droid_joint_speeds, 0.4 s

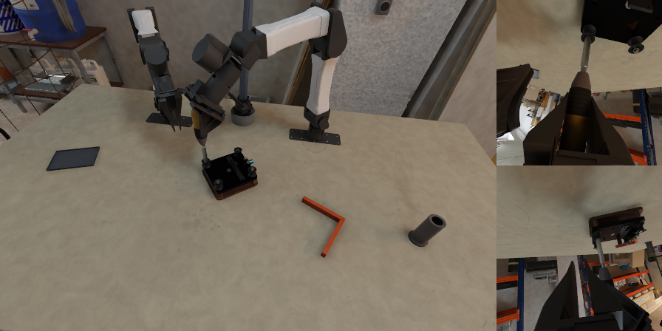R joints 32 -46 142 32 87 -3, 264 -166 133, 63 45 -63, -59 81 -1, 16. L joints 53 7 92 36 90 0, 325 -57 186, 42 -57 -71, 80 60 -1, 34. Camera 841 160 618, -68 -11 -73, -17 99 1

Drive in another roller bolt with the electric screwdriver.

[0.00, 0.00, 0.00, 0.00, 0.00, 0.00, 0.78, 0.00, 0.00, 0.02, -0.02, 0.00, 0.00, 0.68]
